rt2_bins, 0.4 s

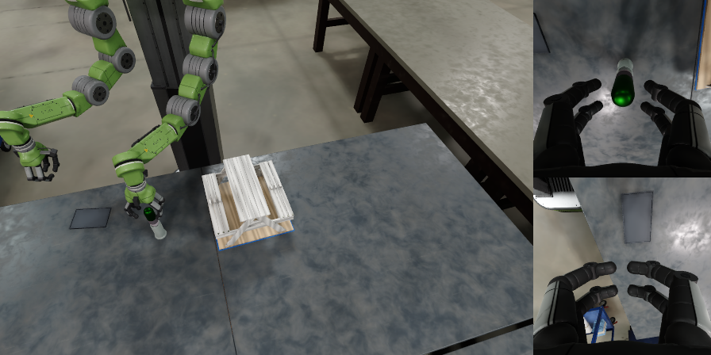R 462 -401 988, 0 0 -100, 100 0 0, 13, tips 18 -14 131, 18 14 130, -18 15 131, -18 -14 131. L 593 -19 937, 3 -5 -100, 0 100 -5, 60, tips 18 38 147, 18 -37 147, -18 -38 147, -18 38 147. Base. Camera 1208 404 1909, -62 1 -78, 0 100 0

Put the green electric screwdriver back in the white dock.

0 128 128 128 128 128 128 229 128 128 128 128 128 128 128 128 128 128 128 128 128 128 169 128 128 128 133 128 128 128 128 128 128 128 128 128 128 128 128 128 128 128
